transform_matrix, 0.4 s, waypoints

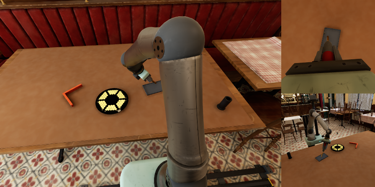R 571 31 113, 26 -48 -84, -88 -48 0, 30. Base. Camera 9 141 654, 63 -7 -77, -12 -99 0
matrix: 0.399 -0.880 0.259 0.571 -0.740 -0.475 -0.476 0.031 0.542 -0.002 -0.841 0.113; gripper: 0.030
base: 0.000 0.000 0.000

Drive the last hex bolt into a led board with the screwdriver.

matrix: 0.317 -0.784 0.533 0.536 -0.402 -0.620 -0.674 0.047 0.859 0.000 -0.512 0.071; gripper: 0.000
